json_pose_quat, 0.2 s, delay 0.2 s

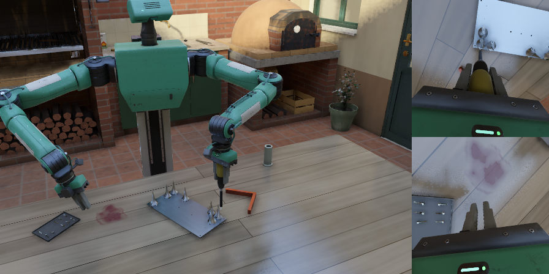R 559 -336 841, 7 36 -93, 38 85 36, 12. L 662 169 939, 0 -1 -100, -85 -53 0, 34. Base. Camera 1768 -149 1637, -88 21 -42, 24 97 -2
{"right": {"position": [0.559, -0.336, 0.841], "rotation": [0.000, 0.196, 0.962, 0.189], "gripper": 0.012}, "left": {"position": [0.662, 0.169, 0.939], "rotation": [0.004, 0.874, -0.486, 0.005], "gripper": 0.034}, "base": [0.000, 0.000, 0.000]}

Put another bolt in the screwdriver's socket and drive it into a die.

{"right": {"position": [0.546, -0.382, 0.827], "rotation": [0.002, -0.064, 0.991, 0.121]}, "left": {"position": [0.662, 0.168, 0.925], "gripper": 0.000}}
